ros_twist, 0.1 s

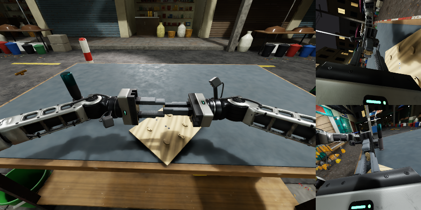R 417 -10 139, -2 100 0, 100 2 0, 13. L 415 8 140, 1 -100 0, 0 0 -100, 37. Base. Camera 127 4 372, 79 4 -61, 5 -100 0

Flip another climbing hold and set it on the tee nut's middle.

right_twist: {linear: {x: 0.000, y: 0.000, z: 0.000}, angular: {x: 0.00, y: 0.00, z: 0.00}}
right_gripper: {position: 0.000}
left_twist: {linear: {x: -0.005, y: -0.002, z: -0.001}, angular: {x: 0.00, y: 0.00, z: 0.00}}
left_gripper: {position: 0.041}
cmd_vel: {linear: {x: 0.000, y: 0.000}, angular: {z: 0.00}}
